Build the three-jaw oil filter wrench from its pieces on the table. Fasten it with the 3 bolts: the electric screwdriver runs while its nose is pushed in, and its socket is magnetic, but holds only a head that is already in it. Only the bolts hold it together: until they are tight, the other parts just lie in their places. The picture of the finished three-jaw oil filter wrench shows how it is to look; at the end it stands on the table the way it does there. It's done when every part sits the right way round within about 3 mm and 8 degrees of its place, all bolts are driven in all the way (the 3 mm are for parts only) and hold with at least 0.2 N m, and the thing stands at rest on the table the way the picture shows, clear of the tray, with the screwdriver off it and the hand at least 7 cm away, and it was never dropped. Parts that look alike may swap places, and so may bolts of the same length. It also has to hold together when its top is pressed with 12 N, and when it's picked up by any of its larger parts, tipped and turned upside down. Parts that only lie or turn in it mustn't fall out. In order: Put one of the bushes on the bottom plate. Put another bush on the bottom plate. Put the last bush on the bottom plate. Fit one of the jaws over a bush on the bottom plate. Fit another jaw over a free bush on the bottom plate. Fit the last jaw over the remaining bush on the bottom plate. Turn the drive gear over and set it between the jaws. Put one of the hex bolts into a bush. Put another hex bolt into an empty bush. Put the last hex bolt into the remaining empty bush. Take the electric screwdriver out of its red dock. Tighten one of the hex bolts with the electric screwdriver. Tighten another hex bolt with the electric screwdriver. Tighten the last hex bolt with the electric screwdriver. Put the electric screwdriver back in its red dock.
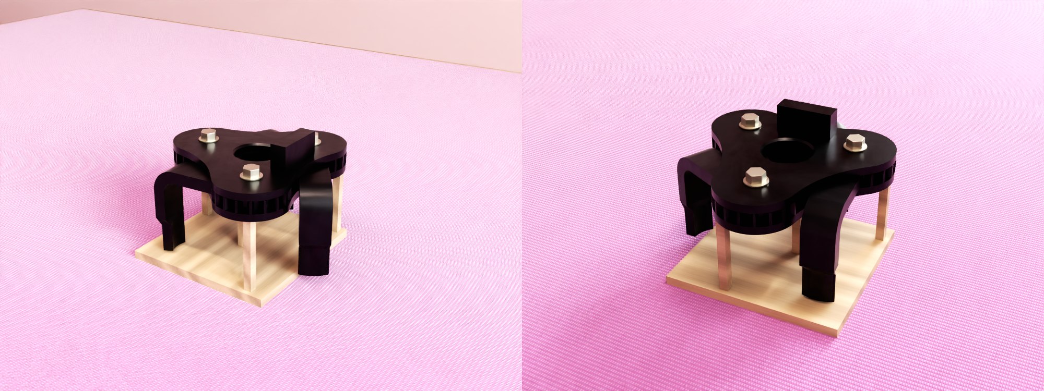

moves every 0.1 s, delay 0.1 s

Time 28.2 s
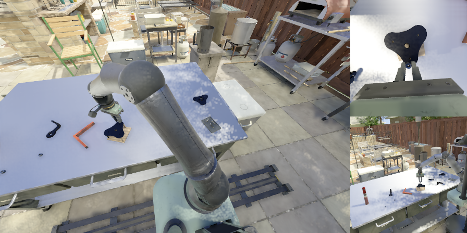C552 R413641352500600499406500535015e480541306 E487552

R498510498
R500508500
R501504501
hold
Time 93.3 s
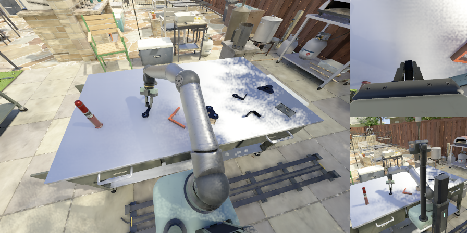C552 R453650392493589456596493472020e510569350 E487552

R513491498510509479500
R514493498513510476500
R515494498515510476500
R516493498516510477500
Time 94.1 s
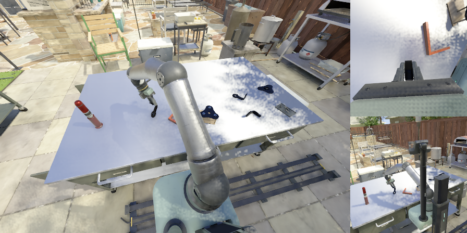C552 R466644390545589493565462434020e493553332 E487552

R514491498522508482500
R514490498524507483500
R513490498525507485500
R513491498524506486500
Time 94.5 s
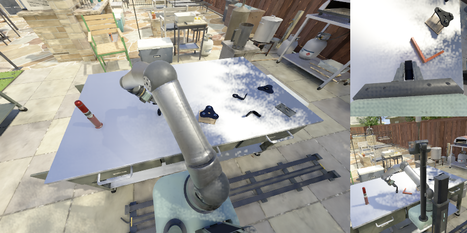C552 R473639389567572516547475415020e485550323 E487552

R512494498522504488500
R509498498518503491500
R506501499513502493500
R503504500507501496500
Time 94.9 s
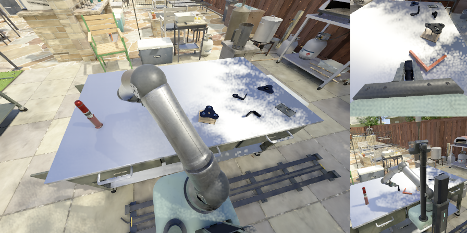C552 R477638389579553531539496408020e479551319 E487552

R501505499503500498500
hold
R500501500
R500500500
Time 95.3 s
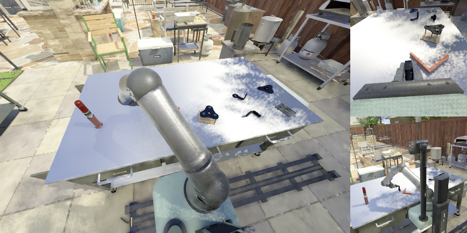C552 R478639389580550533539499408020e477552319 E487552

hold
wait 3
R500501500
R500503499
R499505499
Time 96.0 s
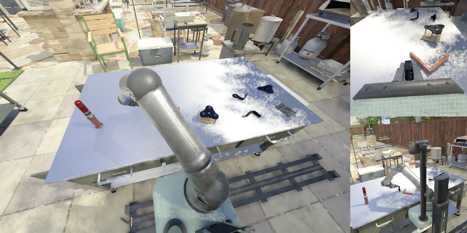C552 R478640389580550533539499408020e477552319 E487552

R498506499500500500507
R493508498
R487509495
R483508494
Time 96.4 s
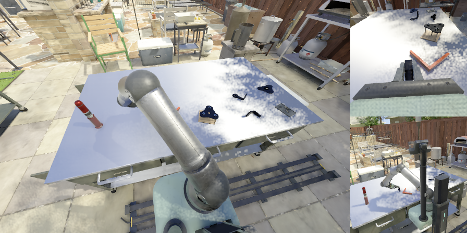C552 R475642387581549533539499408020e475554319 E487552

R481508493
R481509492
R482510492
R484512493
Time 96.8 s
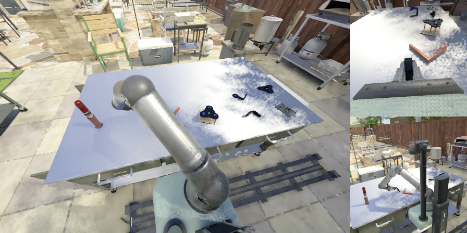C552 R467646384580549533539499408020e471558319 E487552

R485514493
R486517493
R488518495
R491515496
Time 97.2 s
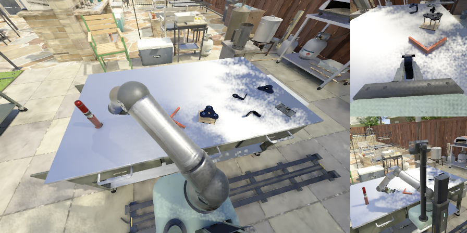C552 R461653381581549533539499408020e466564319 E487552

R494511497500500501518
R496506498
hold
hold
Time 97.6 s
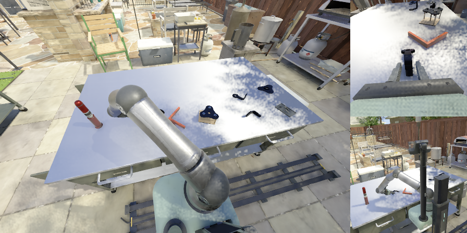C552 R459656381580550533539499408038e464566319 E487552

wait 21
R499500500
R497498498
R493494496
R488487495
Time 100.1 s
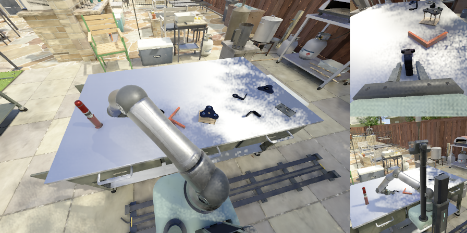C552 R458655380580550533539499408038e464566318 E487552

R487480495499500503503
R491473497497500507500
R498469500495501513495
R505468503492501519500
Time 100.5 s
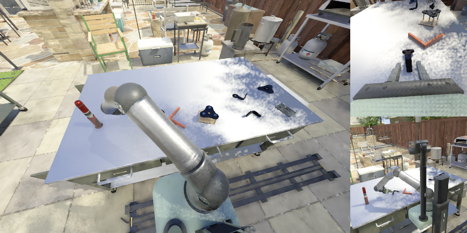C552 R454645378576557531539499408041e470557316 E487552

R510470504490500524500
R512476504489500526500
R512483504489500527500
R512491504489500527500
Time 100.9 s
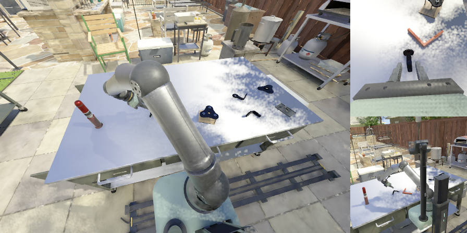C552 R458634380550584520539499408036e491540315 E487552

R512498504489500527500
R512504504489500527500
R511508504488500527500
R510511504488500527500
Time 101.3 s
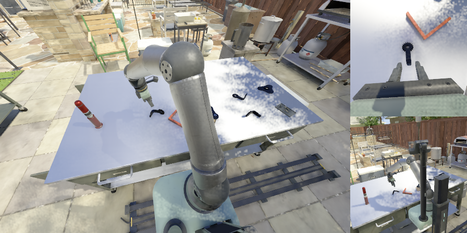C552 R463633382512599504539500408036e509534317 E487552

R509513504489501526500
R508515504491501522500
R506518504493500517500
R502520502495500511500
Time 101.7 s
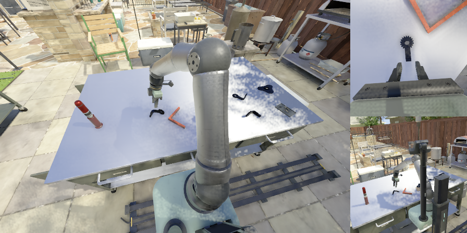C552 R466639383476597490538500408036e523537324 E487552

R500519500497500506500
R499514499
R500509499
hold
